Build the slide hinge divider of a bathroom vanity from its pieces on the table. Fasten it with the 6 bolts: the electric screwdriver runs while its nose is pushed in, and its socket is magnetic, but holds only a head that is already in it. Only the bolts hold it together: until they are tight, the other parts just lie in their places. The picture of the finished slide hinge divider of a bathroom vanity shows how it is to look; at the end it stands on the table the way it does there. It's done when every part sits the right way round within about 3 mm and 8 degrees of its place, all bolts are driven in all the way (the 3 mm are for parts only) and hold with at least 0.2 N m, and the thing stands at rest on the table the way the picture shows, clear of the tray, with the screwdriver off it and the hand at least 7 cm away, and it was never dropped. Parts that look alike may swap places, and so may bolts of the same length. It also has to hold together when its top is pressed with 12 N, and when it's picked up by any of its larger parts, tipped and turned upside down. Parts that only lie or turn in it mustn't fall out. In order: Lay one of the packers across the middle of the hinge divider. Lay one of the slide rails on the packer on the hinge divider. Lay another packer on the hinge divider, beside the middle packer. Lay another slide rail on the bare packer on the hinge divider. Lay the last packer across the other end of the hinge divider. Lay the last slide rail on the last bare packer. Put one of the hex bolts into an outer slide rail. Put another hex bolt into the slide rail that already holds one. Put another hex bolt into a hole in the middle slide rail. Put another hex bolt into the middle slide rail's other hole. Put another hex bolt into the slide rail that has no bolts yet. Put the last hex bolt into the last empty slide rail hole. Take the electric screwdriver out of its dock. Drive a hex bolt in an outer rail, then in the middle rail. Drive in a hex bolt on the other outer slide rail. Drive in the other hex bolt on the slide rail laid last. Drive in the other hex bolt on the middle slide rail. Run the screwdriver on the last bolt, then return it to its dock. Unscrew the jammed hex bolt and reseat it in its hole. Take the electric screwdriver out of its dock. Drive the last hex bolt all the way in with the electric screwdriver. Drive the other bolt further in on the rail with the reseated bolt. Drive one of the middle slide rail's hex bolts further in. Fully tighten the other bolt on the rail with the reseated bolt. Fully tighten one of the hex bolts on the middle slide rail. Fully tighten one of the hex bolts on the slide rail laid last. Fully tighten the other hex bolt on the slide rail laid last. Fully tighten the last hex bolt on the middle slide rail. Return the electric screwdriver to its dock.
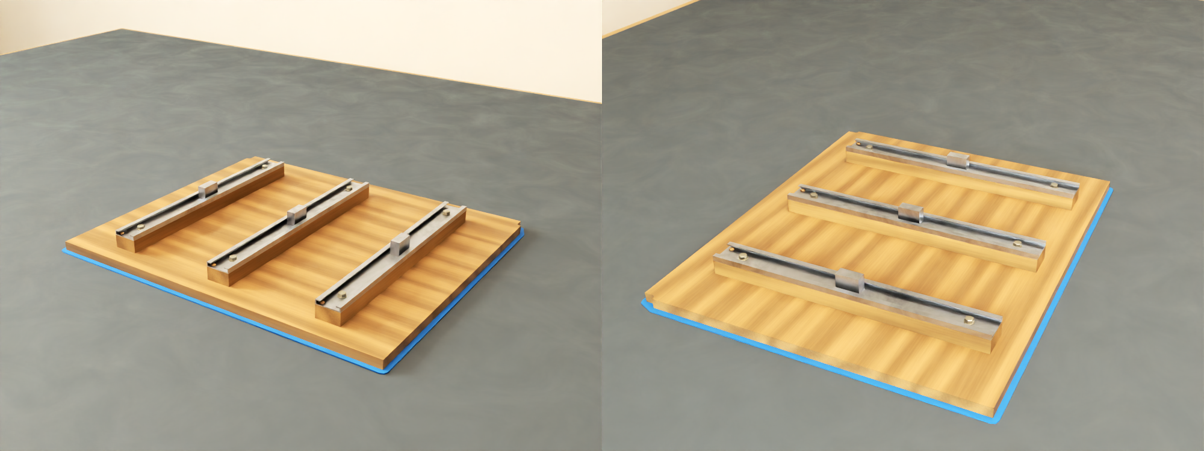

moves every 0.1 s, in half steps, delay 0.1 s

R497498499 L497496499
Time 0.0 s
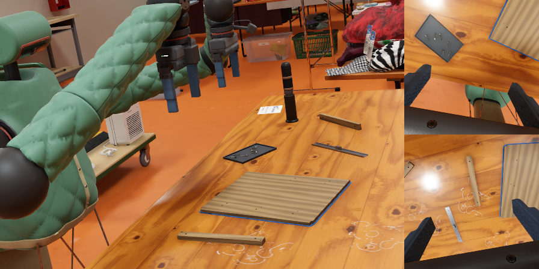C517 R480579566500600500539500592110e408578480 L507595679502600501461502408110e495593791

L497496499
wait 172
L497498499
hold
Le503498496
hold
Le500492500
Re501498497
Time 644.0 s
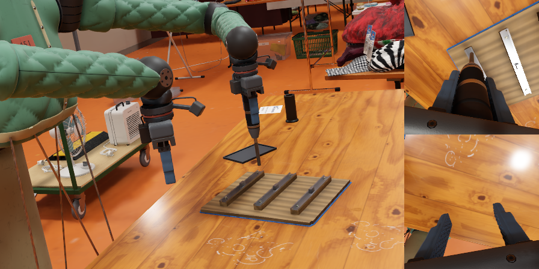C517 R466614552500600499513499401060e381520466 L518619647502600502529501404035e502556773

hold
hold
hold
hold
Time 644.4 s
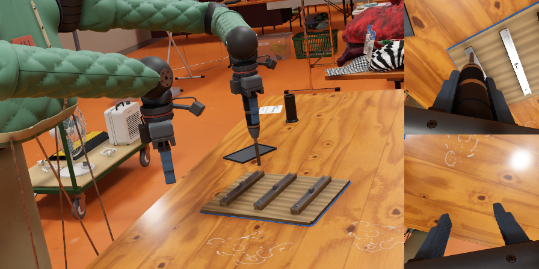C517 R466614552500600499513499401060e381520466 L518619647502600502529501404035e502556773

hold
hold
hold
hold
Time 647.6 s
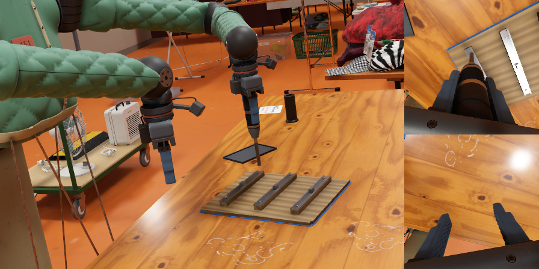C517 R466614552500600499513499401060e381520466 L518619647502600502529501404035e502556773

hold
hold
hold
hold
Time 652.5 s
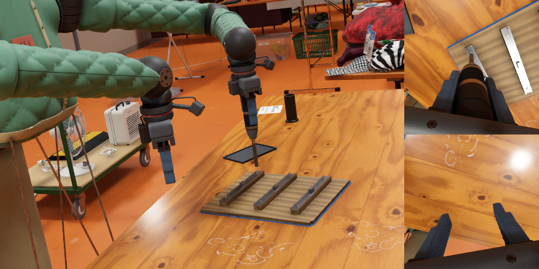C517 R466614552500600499513499401060e381520466 L517619647502600502529501404035e502557773

hold
hold
hold
hold
hold
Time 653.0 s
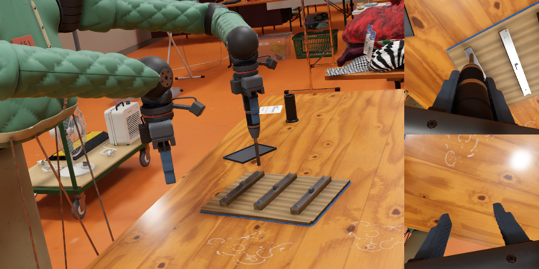C517 R466614552500600499513499401060e381520466 L519619647502600502529501404035e502557773

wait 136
R499498503500500500466 L498494501
R507502519502506499500 L497474499e507490492
R519506537504516500500 L496452502
R529512557507524501500 L500438522
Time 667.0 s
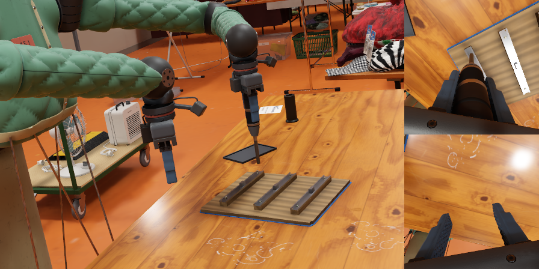C517 R468615555500600500508500400036e385521467 L518614647502600502529501404035e502554773

R536518571508530503500 L506438551
R539516581508534503500e583526536 L513450579
R538516584511536503500 L516474597
R538516579511536503500e575528538 L515488605
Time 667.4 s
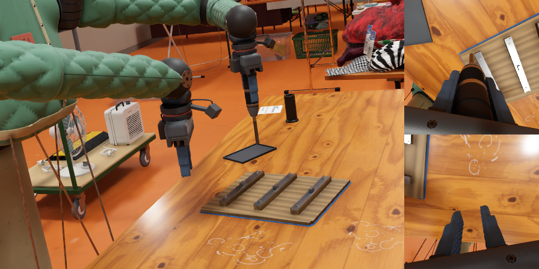C517 R477619572498600507483507402026e400526474 L521605662502600502529501404035e495546786

R535520577509536504500 L515492605
R537514573509534504500 L515488600
R538516575509534504500 L515486600e445466564
R535522574510534506500 L515490600
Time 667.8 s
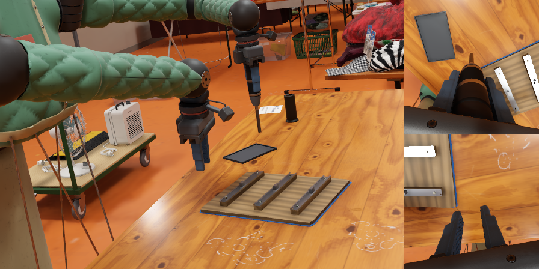C517 R486624588497599514458512410026e415533482 L525604684502600502529501404035e482541804

R534518575510534506500e562532547 L515488596
R535516574510534506500 L513488588
R538516575508534507500 L512488577
R538518575508534507500 L509490558
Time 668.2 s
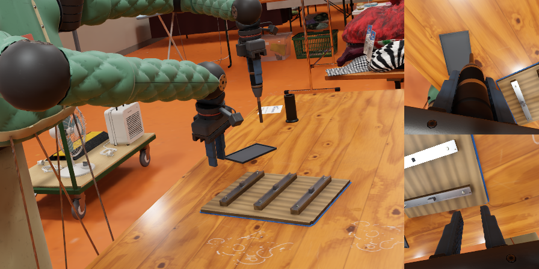C517 R493627603496598521439514422026e424537489 L528603702502600502529501404035e472536813

R539516577509534509500 L506492542
R536514576509532509500e553534556 L501494520
R538514579509534509500
R540516578510534511500
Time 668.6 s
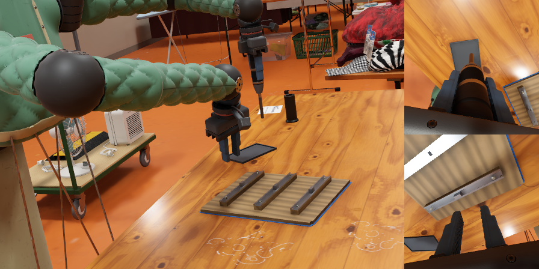C517 R502631620495596528420513441026e435544500 L530603709502600502529501404035e465533818

R539518577510534511500
R537516578508532512500
R536518576508532512500e544534569 L496494500
R536520576508532512500
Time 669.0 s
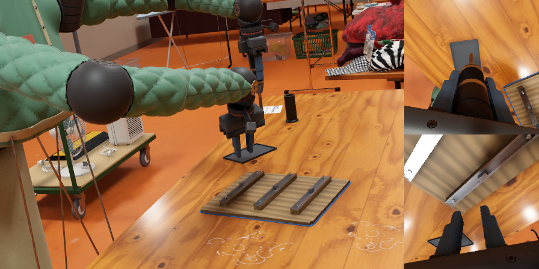C517 R511636637494593535407508463026e444552512 L530603709502600502529501404035e465533818

R534524570508532512500 L497494499
R527532558506526512500
R519536542505520509500
R508532521504510503500
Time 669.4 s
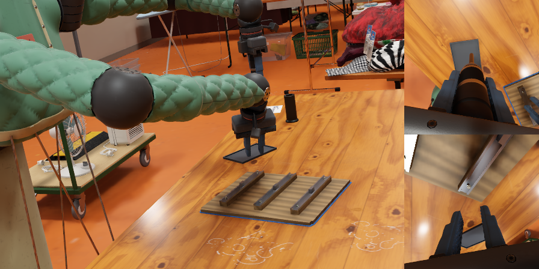C517 R518643651493591541401500483026e451559525 L530603709502600502529501404035e465533818

R501526506502504499500
R498516501
R496510500
R497508499500500500500
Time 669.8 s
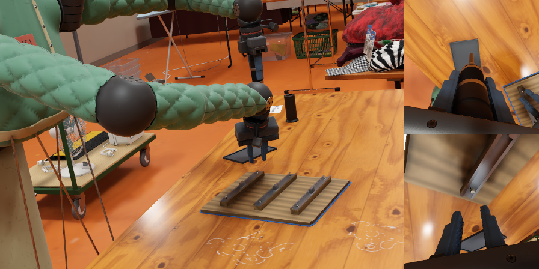C517 R519648653494590542401500487026e451564528 L529603709502600502529501404035e466533818

R499508498
R497504499
hold
hold
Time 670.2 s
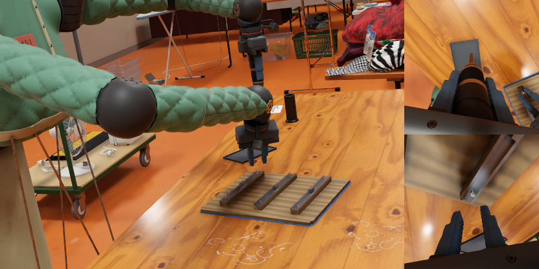C517 R519650653494590542401499487026e451565529 L530603709502600502529501404035e466533818

hold
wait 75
R498498496493500499494
R496502493483500497500
R495502489473500496500
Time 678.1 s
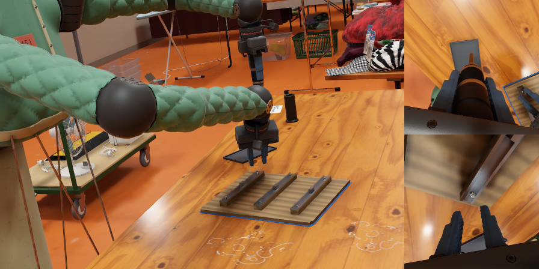C517 R519650652494591540401499487026e452564529 L530603709502600502529501404035e466533818

R495500489470500495500
R493500490470500495500
R493500490471500497500
R495500489471500497500
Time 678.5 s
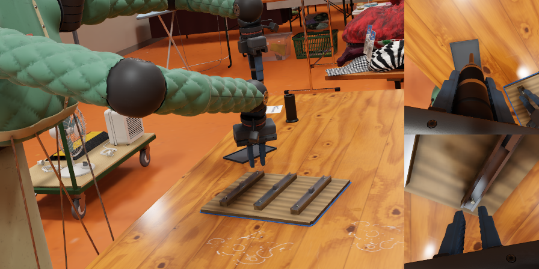C517 R518652650497598519401500487020e459554536 L530603709502600502529501404035e466533818

R495500489469500496500
R495498491476500497500
hold
hold
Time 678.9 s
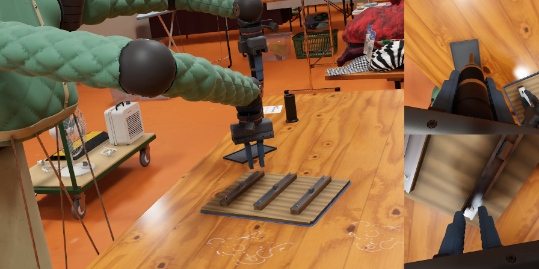C517 R518652648499600500401499487020e463549542 L530603709502600502529501404035e466533818

hold
hold
hold
hold
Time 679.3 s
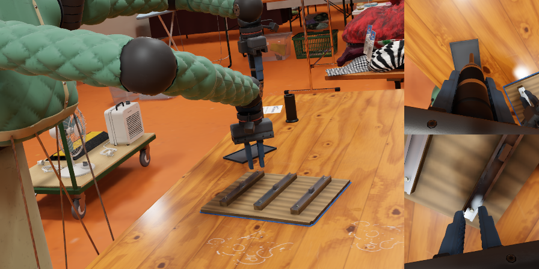C517 R518652647499600500401499487020e463549542 L530603709502600502529501404035e466533818

hold
hold
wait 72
R497498499500500500494
R497504499e505504513
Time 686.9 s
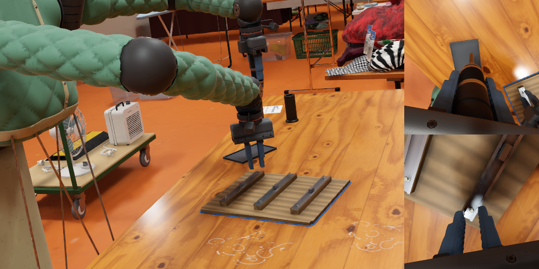C517 R518652648499600500401499487020e463549542 L530603709502600502529501404035e466533818

R496508497
R497508499
R497506499
R498506501
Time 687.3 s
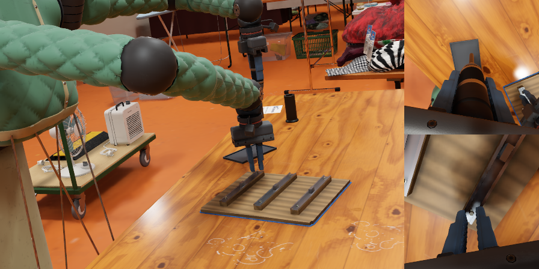C517 R517654647499600500401499487014e463549543 L530603709502600502529501404035e466533818

R500506500
R499504498
R499502498
R497500499
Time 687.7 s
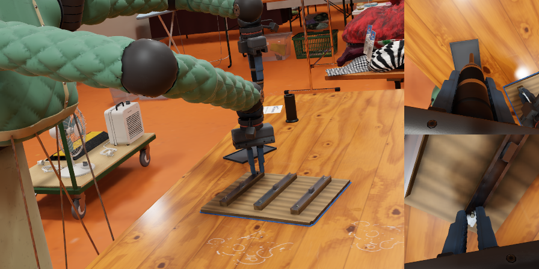C517 R518656647499600500401499487014e463550543 L530603709502600502529501404035e466533818

R497500499
R497496499
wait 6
R497496499
R496494500500500500486
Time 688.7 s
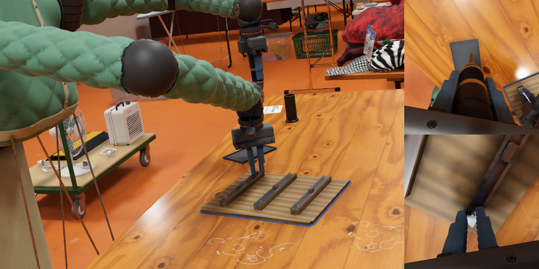C517 R518656647499600500401499487014e463551543 L530603709502600502529501404035e466533818

hold
R497496499
hold
hold
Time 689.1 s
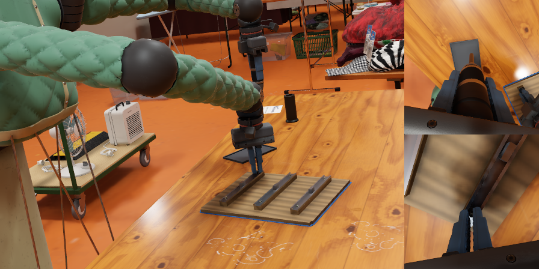C517 R518655648499600500401499487006e463550543 L530603709502600502529501404035e466533818

hold
hold
hold
hold
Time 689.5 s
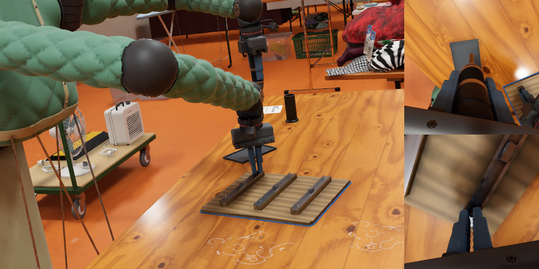C517 R518655648499600500401499487006e463550543 L530603709502600502529501404035e466533818

hold
hold
hold
hold
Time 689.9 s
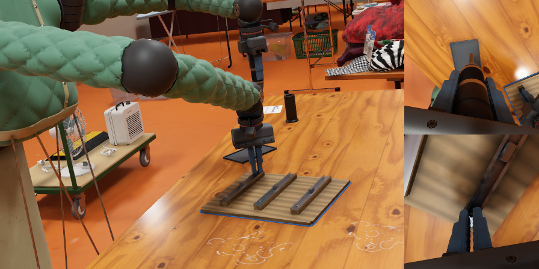C517 R518655647499600500401499487006e463550543 L530603709502600502529501404035e466533818

hold
hold
hold
hold
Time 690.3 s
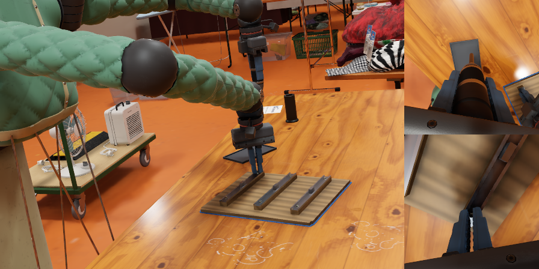C517 R518655647499600500401499487006e463550543 L530603709502600502529501404035e466533818

hold
hold
hold
hold
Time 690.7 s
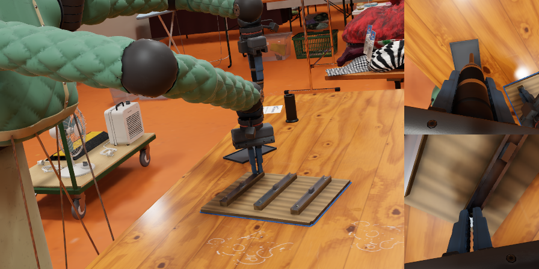C517 R518656647499600500401499487006e463550543 L530603709502600502529501404035e466533818

hold
hold
hold
hold
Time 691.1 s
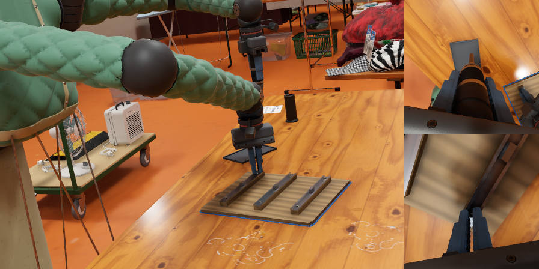C517 R518656647499600500401499487006e463550543 L530603709502600502529501404035e466533818

hold
hold
hold
R499496498499494498500
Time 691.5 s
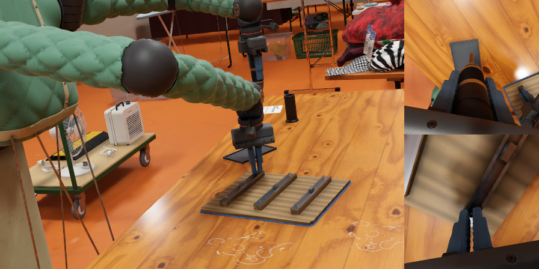C517 R518656647499600500401499487006e463550543 L530603709502600502529501404035e466533818

R499496498500486500500
R499496498500480500500
R499496498502474499500
R499496498501466497500
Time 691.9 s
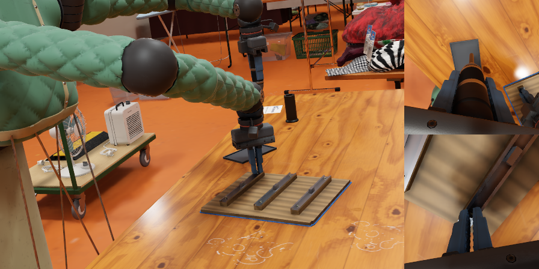C517 R518656647499600500403499476006e463550544 L530603709502600502529501404035e466533818

R499496498499458498500
R499496498500454500500
R499496498500452500500
R498496501499454498500
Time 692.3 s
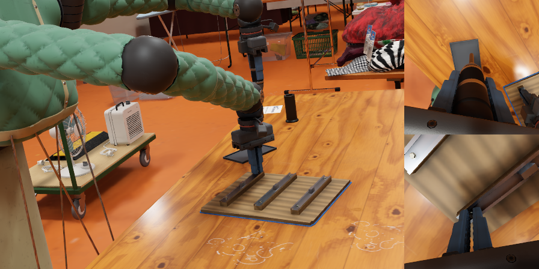C517 R517656647499600500414499448006e464549544 L530603709502600502529501404035e466533818

R498496501499452498500e508494516
R498496501502466499500
R497496499500484500500
R497496499500496500500
